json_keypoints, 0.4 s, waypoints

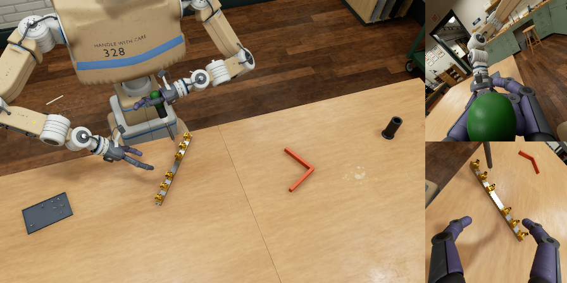R 437 -91 87, 19 72 -66, 90 13 41, 93, tips 0 -53 145, 0 57 147. L 319 -61 221, 4 -99 -12, -87 2 -50, 0, tips 0 2 140, 0 19 69. Base. Camera 1150 -151 1131, -54 24 -81, 40 92 1
{"right": {"points": [413.3, -177.5, 165.9, 385.5, -98.2, 63.2, 487.7, -83.0, 109.8], "thumb": [0.0, -53.3, 145.4], "index": [0.0, 56.7, 146.5]}, "left": {"points": [314.2, 57.7, 235.3, 310.7, -61.1, 216.3, 328.0, -61.5, 226.3], "thumb": [0.0, 2.1, 139.8], "index": [0.0, 18.9, 69.2]}, "base": [0.0, 0.0, 0.000]}

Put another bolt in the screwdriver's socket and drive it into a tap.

{"right": {"points": [349.0, -89.8, 128.0, 344.2, 34.1, 61.9, 469.6, -39.3, 76.7], "thumb": [0.0, -75.0, 145.6], "index": [0.0, 73.7, 146.5]}, "left": {"points": [388.8, 94.1, 232.1, 396.4, -26.1, 232.0, 416.1, -23.2, 234.1], "thumb": [0.0, -4.3, 137.8], "index": [-2.0, -11.1, 20.1]}, "base": [0.0, -0.3, 0.000]}
